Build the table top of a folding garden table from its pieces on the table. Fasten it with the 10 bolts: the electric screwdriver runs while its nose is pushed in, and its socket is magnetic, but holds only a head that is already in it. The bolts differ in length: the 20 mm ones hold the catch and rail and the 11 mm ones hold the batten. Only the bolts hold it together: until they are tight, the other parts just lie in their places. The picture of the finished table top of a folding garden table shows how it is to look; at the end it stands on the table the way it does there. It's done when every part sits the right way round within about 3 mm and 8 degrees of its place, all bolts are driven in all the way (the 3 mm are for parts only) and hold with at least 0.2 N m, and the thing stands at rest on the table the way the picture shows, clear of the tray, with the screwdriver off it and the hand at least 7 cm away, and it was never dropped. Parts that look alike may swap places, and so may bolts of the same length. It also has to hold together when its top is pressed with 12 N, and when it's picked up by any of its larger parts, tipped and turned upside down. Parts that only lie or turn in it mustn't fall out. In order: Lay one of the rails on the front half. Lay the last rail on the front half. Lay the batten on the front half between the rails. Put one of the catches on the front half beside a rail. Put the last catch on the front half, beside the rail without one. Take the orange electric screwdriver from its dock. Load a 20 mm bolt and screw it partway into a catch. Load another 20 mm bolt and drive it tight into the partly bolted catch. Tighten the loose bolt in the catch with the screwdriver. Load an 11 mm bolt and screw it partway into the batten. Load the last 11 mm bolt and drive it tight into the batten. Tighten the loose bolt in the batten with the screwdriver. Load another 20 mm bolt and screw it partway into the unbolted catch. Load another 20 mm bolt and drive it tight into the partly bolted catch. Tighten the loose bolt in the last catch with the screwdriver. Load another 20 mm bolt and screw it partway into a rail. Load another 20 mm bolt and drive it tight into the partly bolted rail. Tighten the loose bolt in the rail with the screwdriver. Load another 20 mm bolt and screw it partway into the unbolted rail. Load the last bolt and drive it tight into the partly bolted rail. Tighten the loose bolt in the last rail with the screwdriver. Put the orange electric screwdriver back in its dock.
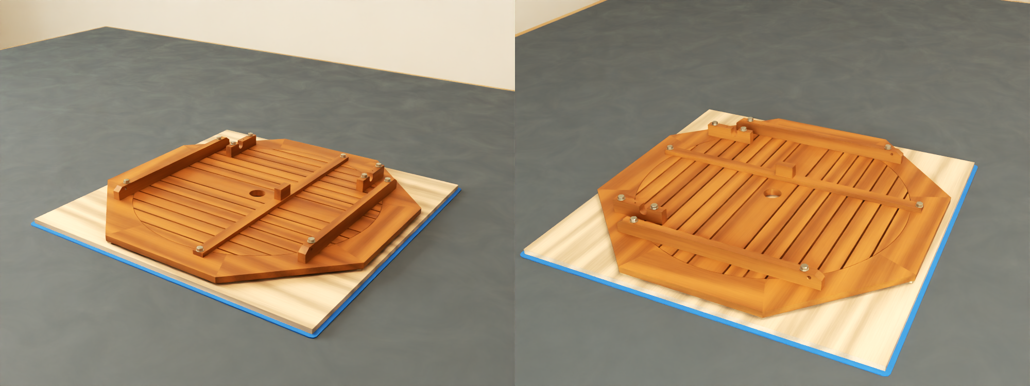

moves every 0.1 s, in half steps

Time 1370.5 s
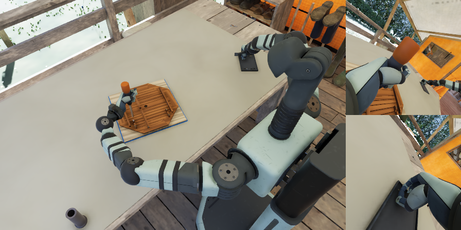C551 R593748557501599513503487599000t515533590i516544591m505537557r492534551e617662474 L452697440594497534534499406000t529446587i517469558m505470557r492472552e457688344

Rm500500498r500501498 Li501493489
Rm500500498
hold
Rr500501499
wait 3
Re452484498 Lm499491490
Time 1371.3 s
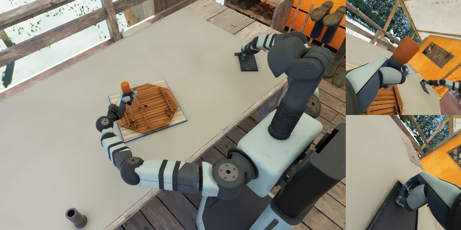C551 R593748557500599513503487599000t515533590i516544591m505537554r492535548e617662474 L452697440594497534534499406000t529446587i517469558m505470557r492472552e457688344

hold
Rt500503499
Ri501496498
hold
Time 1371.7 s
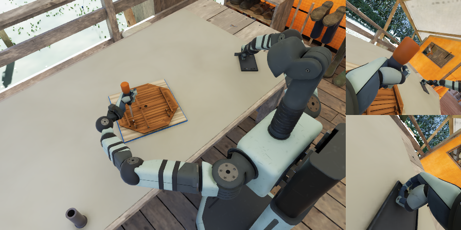C551 R593748557501599513503487599000t515533590i516544591m505537554r492535548e612660473 L452698439594497534534499406000t529446587i517469558m504470557r492472552e457688344

hold
R502496498t500502499i500497499
R502492498m500500501r500500501 Li501493489m501491490
R500482498i500498499m500500502
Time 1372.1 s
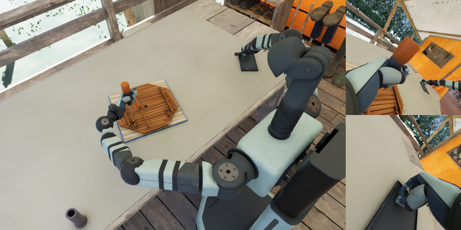C551 R593747557501599513503487599000t515533590i516544592m505537554r492535548e612659473 L452698440594497534534499406000t529446587i517469558m504470557r492472552e457688344

R501472496r500499502
R501470496t500501500m500500502
R500476498m500500502r500499502
R500484500
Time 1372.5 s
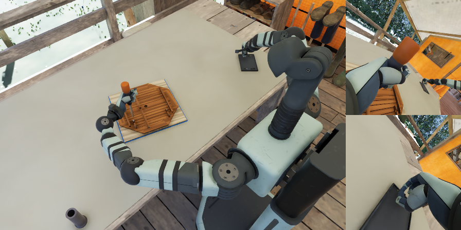C551 R593742557500599513503487599000t515533590i516544592m505537557r492534550e613656472 L452697439594497534534499406000t529446587i517469558m505470557r492472552e457688344

hold
Rm500500501r500500501
hold
Li500493489
Rm500500501 Lm500491490
hold
hold
hold
Li501493489
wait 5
Rt500501499 Li502493489
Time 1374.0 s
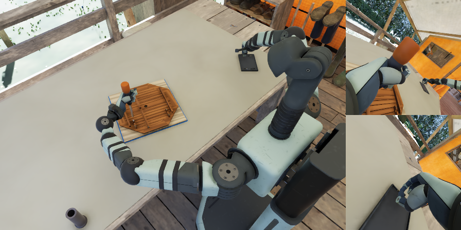C551 R593742557501599513503487599000t515533590i516544592m505536559r492534552e613656472 L452697440594497534534499406000t529446587i516469558m505470557r492472552e457688344

Lm499491490
Lr500491493
Ri500499499
hold
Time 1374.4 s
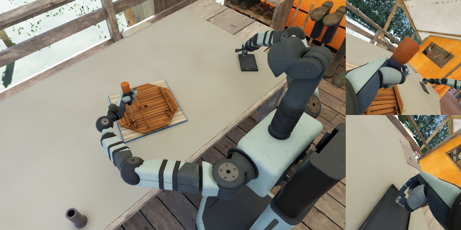C551 R593742557501599513503487599000t515533590i516544592m505536559r492534552e613656472 L452697440594497534534499406000t529446587i517469558m504470557r492472551e457688344

hold
Lm500491490
hold
hold
Lm501491491
Li501493489
hold
hold
hold
hold
Lr499491493
Lm500491490
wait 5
Li500493489
hold
Lm499491490
hold
hold
Li501493489r499490494
hold
hold
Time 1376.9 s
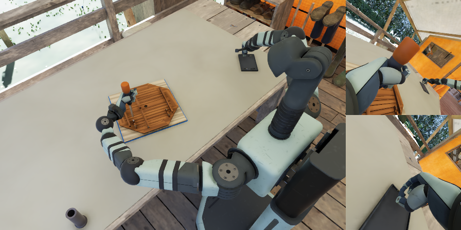C551 R593742557501599513503487599000t515533590i516544592m505536559r492534552e613656472 L452697440594497534534499406000t529446587i516469558m504470557r492472552e457688344

Lm501491491
Li502493489
hold
hold
Lm500491490r499491493
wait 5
R502494496 L502496498
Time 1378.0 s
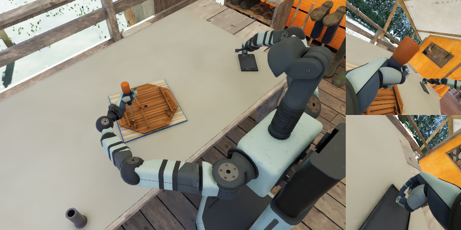C551 R593742557501599513503487599000t515533590i516544592m505536559r492534552e613656472 L452697440594497534534499406000t529446587i517469558m505470557r492472552e457688344

R502486496 L504486497
R501478494500502500500 L509478495504502502500
R492472483496508501500 L527478493510502503500i501493489r500491493
R483470472492514503500 L547482494518504504500
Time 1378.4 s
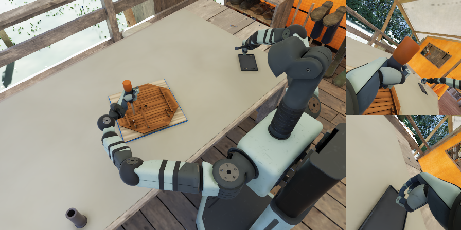C551 R592737555500599511507489599000t515533590i516544592m505536559r492534552e613653470 L456694439595496532532504405000t529446587i517469558m505470557r492472551e457686342

R476474465492518503500 L568484493525508507500
R473480460489520505500 L582484490531510510500
R473484458487522504500 L588482489533510510500
R475484456487522504500 L594480490535510511500
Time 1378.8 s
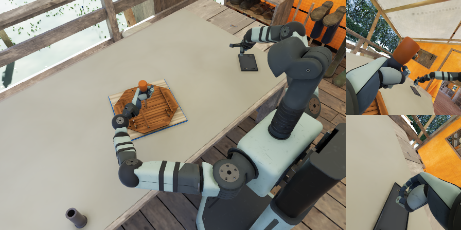C551 R586734547498600504520496598000t515533590i516544592m505536559r492534552e609648468 L471691437597496526526524406000t529446587i517469558m505470557r492472551e457685341

R475482456487520504500 L596480490537510511500
R475484458487520504500 L596482490535510511500e502510516
R473484460487522504500e475492491 L592484490535510511500
R473482458487522504500 L592484490535512511500e504508529
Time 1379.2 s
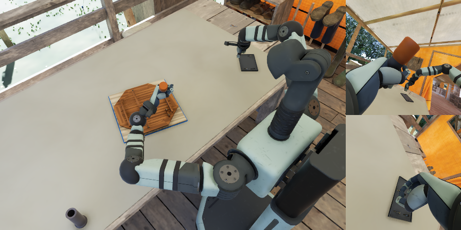C551 R580729537494600495538507592000t515533590i516544592m505536559r492534552e605645465 L493687435599497517516553417000t529446587i517469558m505470557r492472551e457685343

R473480458487520504500 L594484490535512511500
R475486456487520504500 L596492488535510509500
R473482458487522504500 L596482488537510509500
R475484458487522504500 L596482488535510511500
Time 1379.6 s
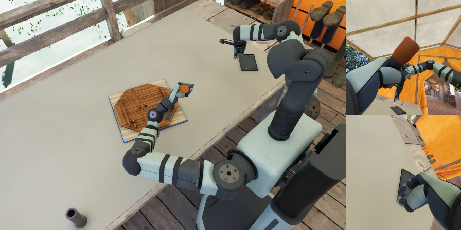C551 R574726528489599487551517584000t515533590i516544592m505536559r492534552e601642463 L514685433600500509506574433000t529446587i517469558m505470557r492472551e459686351

R473484458487520504500 L594478490535512511500
R471484458487520504500 L594478492535510511500
R471484456487520504500 L590480493533510510500
R475484456487522504500 L584484493531510510500i500492489
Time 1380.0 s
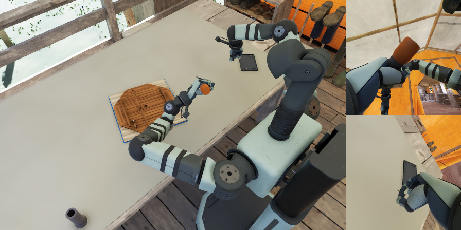C551 R567723519483597480563526573000t515533590i516544592m505536559r492534552e597641461 L534681431600506502496588453000t529446587i517469558m505470557r492472551e462684363

R475484458487522504500 L570486491527508508500r499490494
R473484458487520504500 L556490491521506507500
R473484456487520504500 L537492493514504504500
R473482456487520504500 L523494495508502503500
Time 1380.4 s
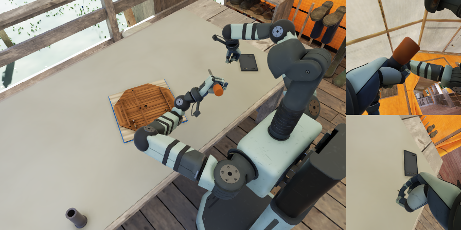C551 R561720510476594474573535559000t515533590i516544592m505536559r492534552e593639459 L544679430600509499491594466000t529446587i516469558m505470557r492472552e466682370

R473482456487522504500 Li501493489
R472482454487522504500
R474484454487520504500 L500498498
R475484456487520504500e485492494 Li502492489
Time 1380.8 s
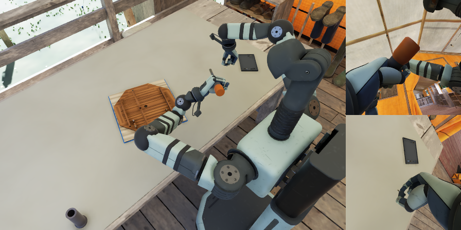C551 R555716501469590470580542544000t515533590i516544592m505536559r492534552e591638457 L545679430600510499491594467000t529446587i516469558m505470557r492472552e467682371

R475484458487520504500
R475484458487520504500 Lr499491493
R475486456487522504500
R475484456487522504500e491492491
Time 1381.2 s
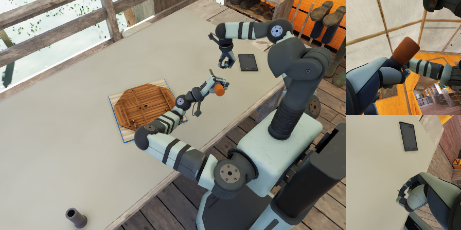C551 R549713492461586468584548526000t515533590i516544591m505536559r492534552e590637456 L545679430600510499491594467000t529446587i517469558m505470557r492472551e467681371

R475484456487520504500
R473484458487520504500
R473486458487522504500
R473486458487522504500
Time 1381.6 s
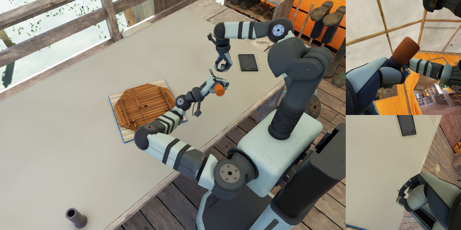C551 R542710483453582467585552508000t515533590i516544591m505536559r492534552e590636455 L545679430600510499491594467000t529446587i517469558m505470557r492472551e467681371

R475486456487520506500e508496499
R476484455487520506500 Lm499491491
R476484455487522504500
R475486456489522505500
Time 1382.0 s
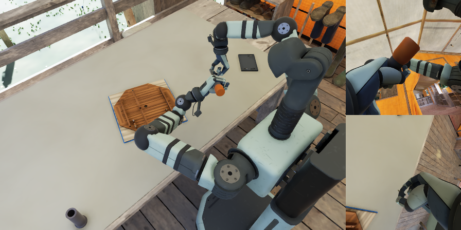C551 R536707474445577468583555489000t515533590i516544591m505536559r492534552e593635456 L545679430600510499491594467000t529446587i517469558m504470557r492472551e467681371

R477488461489520505500
R480488465489516505500 Lm500491491
R485490472492512503500i500498499
R490494481496508501500
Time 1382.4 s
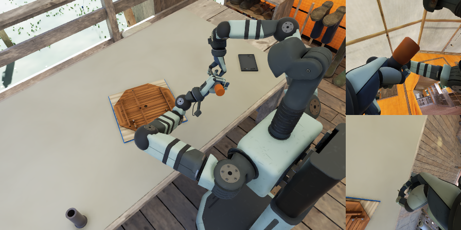C551 R532705468439573470579556477000t515533590i516544591m505536559r492534552e596637459 L545679430600510499491594467000t529446587i517469558m504470557r492472551e467681371

Lm501491491
Li501492489
R500498498
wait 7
Lr500490494
hold
hold
hold
hold
Lr499491493
hold
Lm499491490
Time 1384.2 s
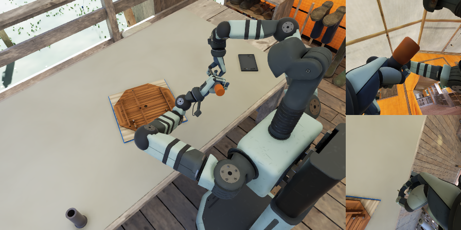C551 R532704468439573470579556476000t515533590i516544591m505536559r492534552e596638459 L545679430600510499491594467000t529446587i517469558m504470557r492472552e467681371

hold
hold
hold
hold
hold
hold
Lm501491490
hold
hold
Li501492490
hold
Lm500491491
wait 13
Li502492489
hold
hold
hold
Lm499491491
hold
hold
hold
Li501492489
hold
Lm500491491
hold
hold
Lm501491490
hold
hold
hold
L502500496500500502500
L506500497498500504500
